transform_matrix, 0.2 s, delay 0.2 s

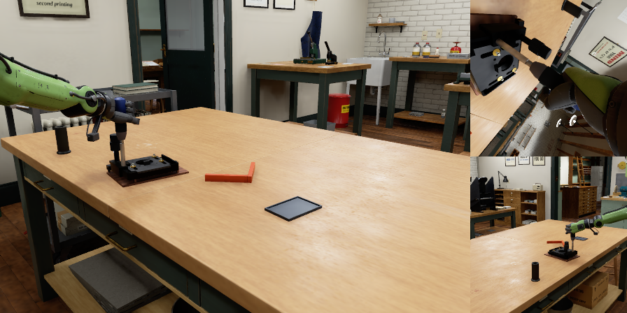R 453 -281 183, 79 -58 -17, 56 81 -17, 0, tips 36 61 104, 20 35 72, 6 34 72, -9 29 68. Base. Camera -475 -916 389, 89 34 -29, 36 -93 -1
matrix: -0.242 0.558 0.794 0.453 -0.042 0.811 -0.583 -0.281 -0.969 -0.175 -0.173 0.183; gripper: 0.000; thumb: 0.036 0.061 0.104; index: 0.020 0.035 0.072; middle: 0.006 0.034 0.072; ring: -0.009 0.029 0.068
base: 0.000 0.000 0.000

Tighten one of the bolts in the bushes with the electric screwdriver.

matrix: -0.239 0.558 0.794 0.454 -0.051 0.810 -0.585 -0.281 -0.970 -0.180 -0.166 0.178; thumb: 0.034 0.064 0.102; index: 0.019 0.045 0.057; middle: 0.006 0.042 0.054; ring: -0.010 0.040 0.051
